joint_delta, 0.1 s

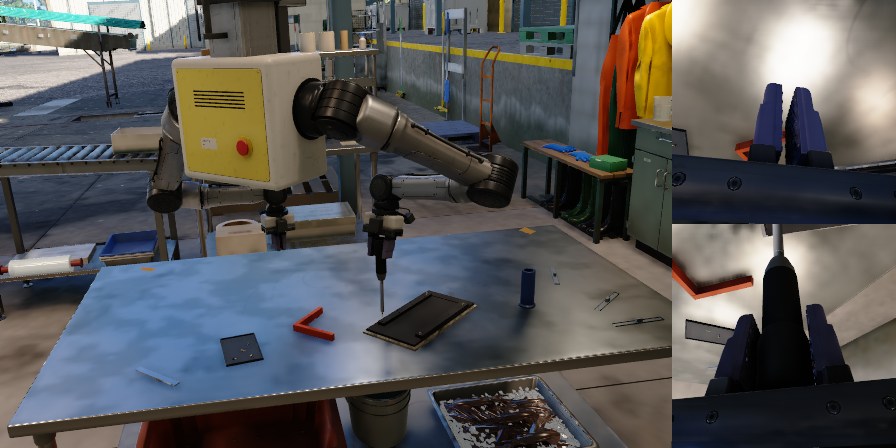R joints 53 43 -93 123 66 -83 82, 287 -152 227, -25 1 -97, -1 -100 0, 35. L joints 8 44 -41 115 38 -89 106, 340 259 159, 0 -1 -100, 87 -50 0, 8. Torso joints 543. Base. Camera -1026 -1020 819, 75 58 -31, 60 -80 -5

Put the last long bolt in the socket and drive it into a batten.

R494501497497493505498465 L500500500500500500500501 B500500500
